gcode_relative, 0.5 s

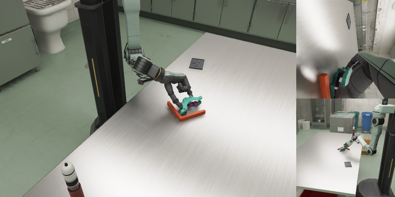R 465 -234 804, 66 -24 -71, 35 94 1, 45, tips 20 12 149, 20 100 150, 8 54 78, -13 50 69. Base. Camera 694 -1130 1542, -33 71 -63, 91 41 -1

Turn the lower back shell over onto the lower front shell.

G91 G1 X-0.3 Y1.9 Z-11.2 A-3.4 B-7.9 C-0.2 S30.5
